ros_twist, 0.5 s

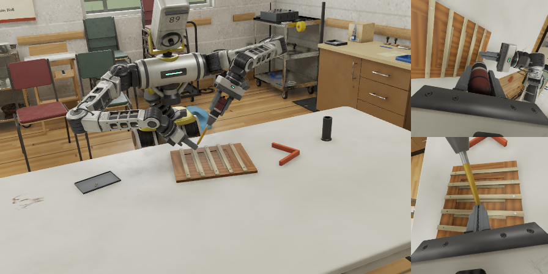R 404 -36 89, 0 72 -70, 100 0 0, 2. L 405 67 219, 0 -57 -82, -13 -81 57, 36. Base. Camera 1744 -518 734, -85 34 -39, 39 92 -5

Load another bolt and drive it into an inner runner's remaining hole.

right_twist: {linear: {x: -0.005, y: -0.001, z: 0.002}, angular: {x: 0.00, y: 0.00, z: 0.00}}
right_gripper: {position: 0.000}
left_twist: {linear: {x: -0.002, y: 0.000, z: -0.002}, angular: {x: 0.00, y: 0.55, z: 0.78}}
left_gripper: {position: 0.000}
cmd_vel: {linear: {x: 0.000, y: 0.000}, angular: {z: 0.000}}
